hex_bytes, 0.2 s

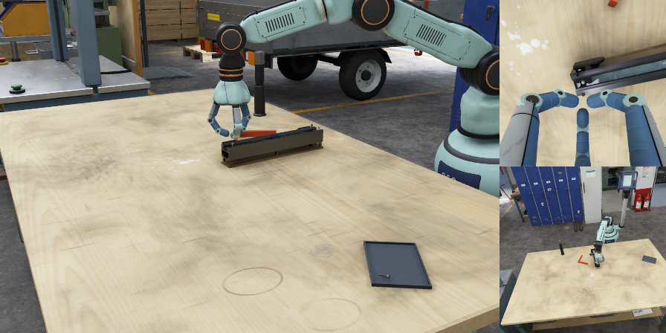R -50 405 1342, -1 100 -1, 98 0 -22, 14, tips 0 -15 133, 13 8 133, -13 7 132. Base. Camera 489, 0 34 94, 100 1 0

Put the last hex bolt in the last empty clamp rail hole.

7F580B783800800800E69800800800800800800800800800800800800
